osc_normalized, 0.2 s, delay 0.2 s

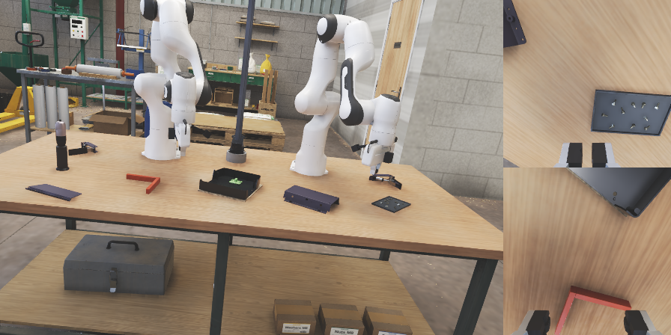R 417 -197 143, 1 1 -100, 96 28 1, 60. L 419 544 141, 0 -1 -100, -75 66 -1, 8. Camera 1781 46 527, -95 2 -30, -1 99 10

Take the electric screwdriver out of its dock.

[0.020, -0.276, 0.048, -0.002, 0.001, -0.303, -0.50, -0.071, 0.152, -0.039, -0.008, 0.004, 0.251, 0.78]
